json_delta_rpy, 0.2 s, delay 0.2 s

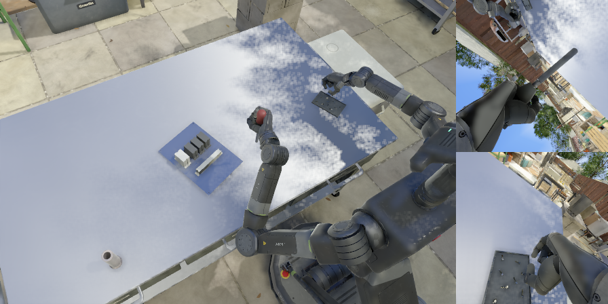R 662 -348 45, 4 9 -100, 100 -1 4, 5, tips 17 32 106, 18 62 108, 7 43 74, -10 40 66, -21 39 60. L 589 198 290, 93 35 -10, -33 93 13, 0, tips 35 -62 104, 19 -35 71, 5 -34 71, -9 -30 68, -21 -28 66. Base. Camera 28 654 1244, 41 -28 -87, -50 -86 4

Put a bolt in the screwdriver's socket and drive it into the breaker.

{"right": {"position": {"x": 1.9, "y": 9.9, "z": -16.3}, "rotation": {"roll": 0.0, "pitch": 0.0, "yaw": 0.5}}}
